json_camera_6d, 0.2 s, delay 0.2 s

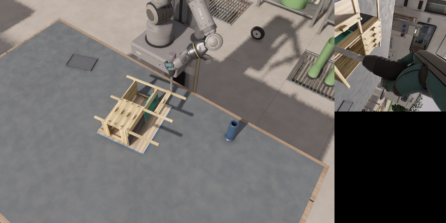R 2 -197 1212, -63 -5 77, -61 65 -45, 0, tips 12 40 102, 17 47 102, 3 37 103. Base. Camera 1138, 1 -59 -81
{"arm": {"position": [0.002, -0.197, 1.212], "rotation": [0.476, 0.760, 0.443, -0.611, 0.648, -0.455], "gripper": 0.000, "thumb": [0.012, 0.040, 0.102], "index": [0.017, 0.047, 0.102], "middle": [0.003, 0.037, 0.103]}, "base": [0.000, 0.000, 0.000]}

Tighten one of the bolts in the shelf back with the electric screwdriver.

{"arm": {"position": [0.000, -0.198, 1.212], "rotation": [0.411, 0.784, 0.464, -0.610, 0.615, -0.499], "gripper": 0.000, "thumb": [0.009, 0.050, 0.098], "index": [0.017, 0.036, 0.098], "middle": [0.004, 0.035, 0.101]}, "base": [0.000, 0.000, 0.000]}
